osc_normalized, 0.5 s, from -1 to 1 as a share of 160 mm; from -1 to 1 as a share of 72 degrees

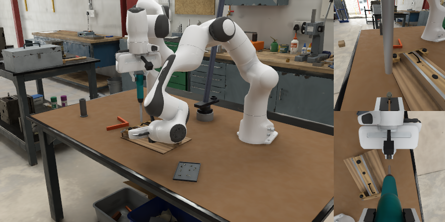R 561 79 363, 0 0 -100, 97 -26 0, 35. L 569 116 136, -25 -93 -28, -97 26 0, 2. Camera 1456 1135 686, -67 -67 -33, -70 71 -1

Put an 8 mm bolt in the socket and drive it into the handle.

[0.000, 0.001, 0.000, 0.000, 0.000, 0.000, 0.99, -0.029, -0.143, 0.046, 0.002, 0.007, 0.014, 0.86]
